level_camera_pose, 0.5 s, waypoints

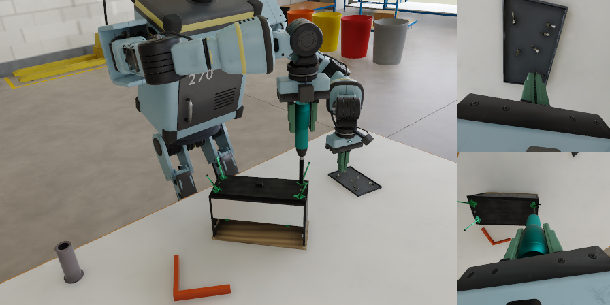R 147 398 839, 1 100 -2, 100 -1 3, 36. L 328 680 1099, -1 100 -2, -93 -2 -36, 2. Base. Camera 716, -3 48 88, 100 7 0
R537599460501600498600499503036 L582670525499600498407498464002 B500500500

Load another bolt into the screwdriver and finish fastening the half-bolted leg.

R536601460500600499600500503000 L563658513488597478402485486000
